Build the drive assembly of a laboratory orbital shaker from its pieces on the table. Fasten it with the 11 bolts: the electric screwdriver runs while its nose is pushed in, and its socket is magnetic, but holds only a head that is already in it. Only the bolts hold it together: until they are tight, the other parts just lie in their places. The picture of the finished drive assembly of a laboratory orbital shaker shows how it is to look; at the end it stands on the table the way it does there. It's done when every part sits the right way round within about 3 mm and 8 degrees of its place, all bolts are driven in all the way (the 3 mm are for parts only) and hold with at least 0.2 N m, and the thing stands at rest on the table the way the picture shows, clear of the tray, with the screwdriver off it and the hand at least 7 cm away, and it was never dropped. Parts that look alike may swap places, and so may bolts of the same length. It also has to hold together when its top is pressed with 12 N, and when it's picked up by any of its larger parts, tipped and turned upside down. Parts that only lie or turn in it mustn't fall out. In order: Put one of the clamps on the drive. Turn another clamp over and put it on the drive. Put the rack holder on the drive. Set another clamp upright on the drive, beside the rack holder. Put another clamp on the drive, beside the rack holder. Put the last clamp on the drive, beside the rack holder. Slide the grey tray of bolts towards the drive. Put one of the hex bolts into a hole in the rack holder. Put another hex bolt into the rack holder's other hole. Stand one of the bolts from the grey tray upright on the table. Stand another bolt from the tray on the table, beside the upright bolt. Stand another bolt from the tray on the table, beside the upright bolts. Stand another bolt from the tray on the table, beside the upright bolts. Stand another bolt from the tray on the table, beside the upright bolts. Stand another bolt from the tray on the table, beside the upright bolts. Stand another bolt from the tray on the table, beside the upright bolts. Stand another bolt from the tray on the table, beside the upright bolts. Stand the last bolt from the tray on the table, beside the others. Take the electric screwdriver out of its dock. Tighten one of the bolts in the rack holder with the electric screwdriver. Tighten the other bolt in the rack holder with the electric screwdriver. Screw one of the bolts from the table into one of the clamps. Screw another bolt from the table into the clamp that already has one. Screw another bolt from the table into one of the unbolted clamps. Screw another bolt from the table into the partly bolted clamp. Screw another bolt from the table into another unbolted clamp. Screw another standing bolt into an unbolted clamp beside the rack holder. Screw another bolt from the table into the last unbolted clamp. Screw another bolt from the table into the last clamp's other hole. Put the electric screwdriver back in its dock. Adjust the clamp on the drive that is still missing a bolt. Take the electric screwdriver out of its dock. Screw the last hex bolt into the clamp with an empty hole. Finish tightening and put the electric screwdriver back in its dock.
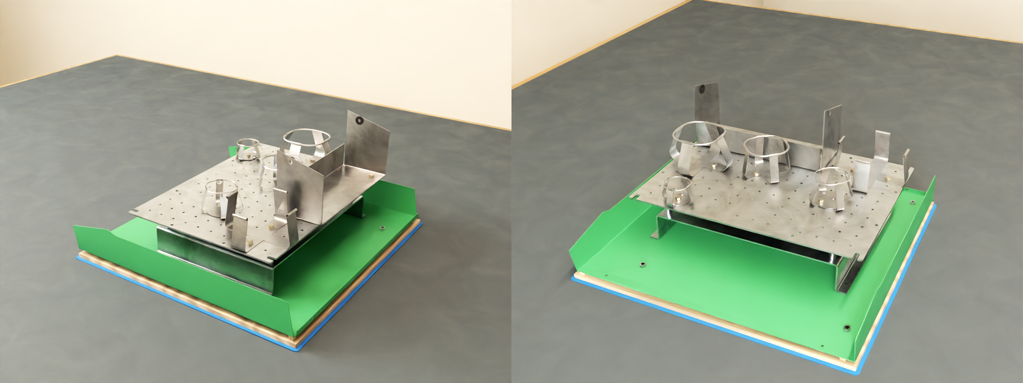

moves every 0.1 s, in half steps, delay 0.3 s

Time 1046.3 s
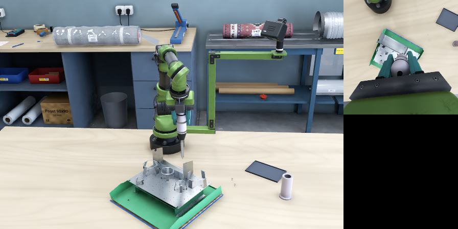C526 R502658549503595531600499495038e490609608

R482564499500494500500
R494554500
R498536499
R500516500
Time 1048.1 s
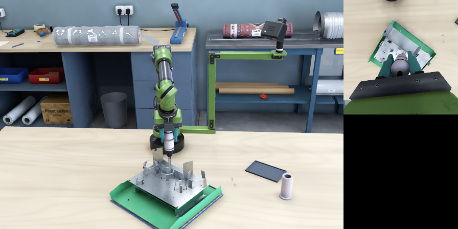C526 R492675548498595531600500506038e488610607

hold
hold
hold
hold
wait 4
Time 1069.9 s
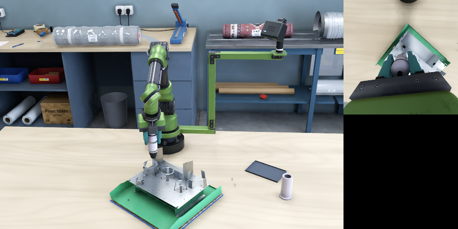C526 R475681556495595532599500514038e484607612

hold
hold
hold
hold
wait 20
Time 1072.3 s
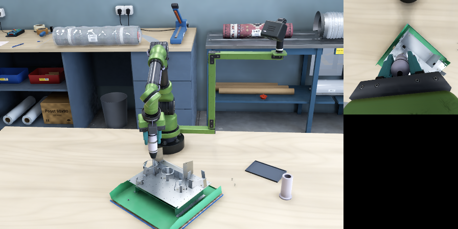C526 R475681556495595532599500513038e484607613

hold
hold
hold
hold
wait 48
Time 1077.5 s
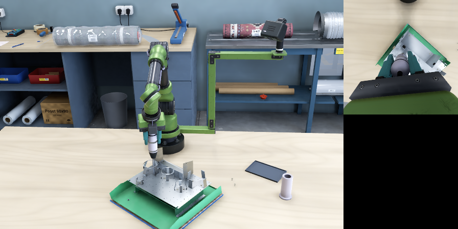C526 R475681556495595532599500513038e484607613

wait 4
R500500500
R500490500
R499474502
R499454502
R498444499
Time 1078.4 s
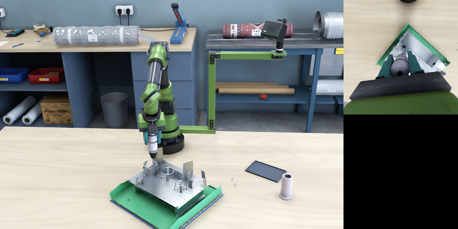C526 R475681556495595532599500513038e484607613

R502442494
R513448489
R529460483
R545474471
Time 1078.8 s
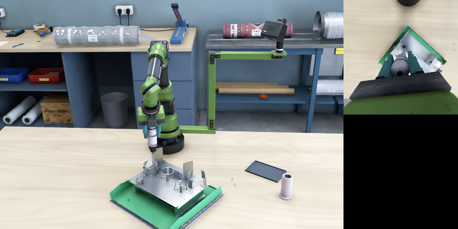C526 R475673556496595532599500513038e484607614

R557488457500498500500
R568498446
R579500438
R586498440
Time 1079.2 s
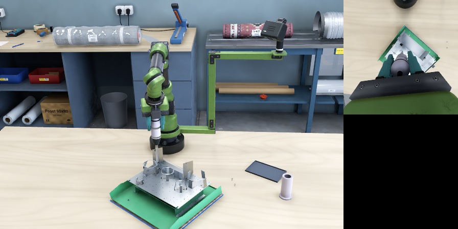C526 R481664552496595532599500513038e486608612

R591498448498498499500
R597500462
R603500478
R604498497501498498500
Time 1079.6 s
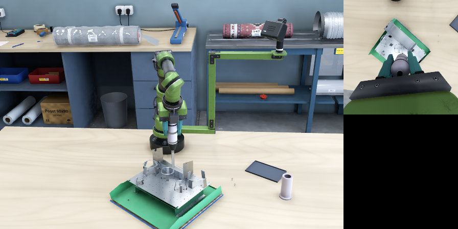C526 R497664540495595532599500514038e490614598

R604498515
R599498533498498499500
R593498548498498499500
R582498564
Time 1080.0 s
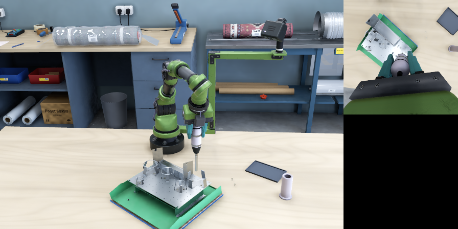C526 R519664535495595532599500516038e499621590

R570498577501498498500
R561510581
R556530577500498500500
R547554562
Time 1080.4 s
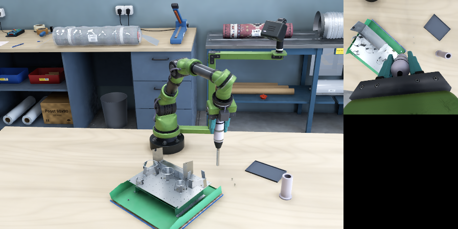C526 R539665544495595531599500517038e506619595

R533578538
R521592520
R516594510
R509578505
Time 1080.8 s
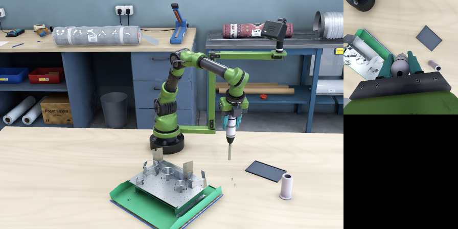C526 R551671560494595531598500519038e507614604

R504556501
R500532500
R500512500
hold
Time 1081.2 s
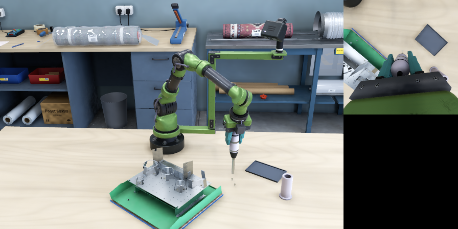C526 R555691563494595531598500519038e509616603

hold
hold
hold
hold
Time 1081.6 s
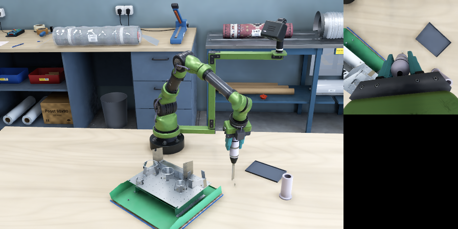C526 R555695564495595531598500518038e510616602

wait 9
R499498502500498500500
R497502510501496498500
R496504515502494499500
R497502512
R499498504
hold
hold
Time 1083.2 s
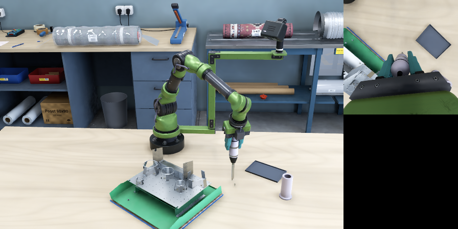C526 R554696565494595531598499521038e509616602

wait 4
R500500500
R500506500
R500506500
R500502500
hold
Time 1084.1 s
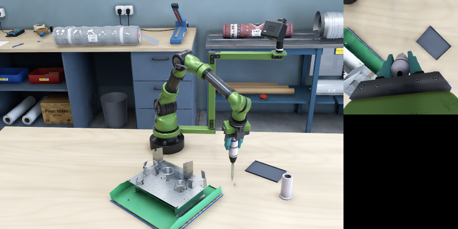C526 R554696566494595532598499522038e509616603

hold
hold
hold
hold
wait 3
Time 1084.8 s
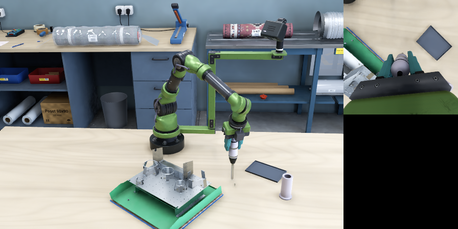C526 R554697566494595532598499522038e509616602

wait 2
R500488500
R500472500
R497446497
R493424496
R489408493
